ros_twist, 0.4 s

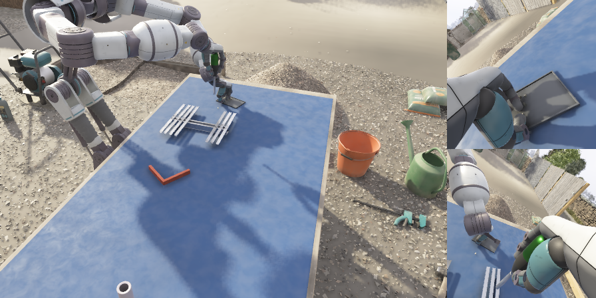R 744 -22 330, 6 16 -99, 33 93 17, 21, tips 21 35 153, 34 77 155, 9 77 154. L 698 291 2, 1 4 -100, -28 -96 -4, 0, tips 24 -44 133, 27 -73 135, 8 -54 93. Base. Camera 1231 -1426 968, -24 77 -59, 95 31 2

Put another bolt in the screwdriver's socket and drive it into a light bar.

right_twist: {linear: {x: 0.000, y: 0.000, z: 0.000}, angular: {x: 0.00, y: 0.00, z: 0.00}}
right_gripper: {position: 0.007}
right_thumb: {thumb_x: 0.000, thumb_y: 0.000, thumb_z: 0.000}
right_index: {index_x: 0.000, index_y: 0.000, index_z: 0.000}
right_middle: {middle_x: 0.000, middle_y: 0.000, middle_z: 0.000}
left_twist: {linear: {x: 0.000, y: 0.000, z: 0.000}, angular: {x: 0.00, y: 0.00, z: 0.00}}
left_gripper: {position: 0.000}
left_thumb: {thumb_x: 0.000, thumb_y: -0.017, thumb_z: 0.000}
left_index: {index_x: 0.005, index_y: 0.020, index_z: -0.001}
left_middle: {middle_x: 0.000, middle_y: 0.000, middle_z: 0.000}
cmd_vel: {linear: {x: 0.000, y: 0.000}, angular: {z: 0.000}}
